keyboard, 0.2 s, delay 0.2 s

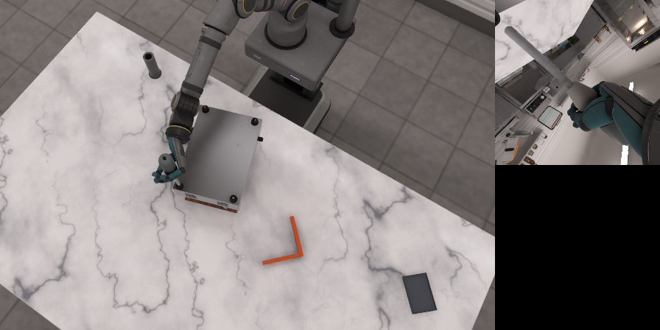R -231 984 288, -73 6 -68, 67 -5 -74, 0, tips 12 38 100, 19 38 102, 3 26 95. Base. Camera 2072, 0 95 32, 100 0 0

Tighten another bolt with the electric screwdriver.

> d36 s3 q3
